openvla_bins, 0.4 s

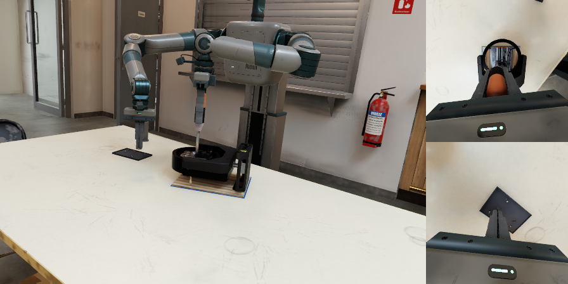R -324 18 1504, -8 96 26, -100 -7 -5, 2. L -48 -81 1217, -9 96 26, 8 -26 96, 35. Base. Camera 475, 8 -96 -26

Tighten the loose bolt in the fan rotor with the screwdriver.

128 128 128 128 128 128 0 128 130 128 128 128 128 51 128 128 128
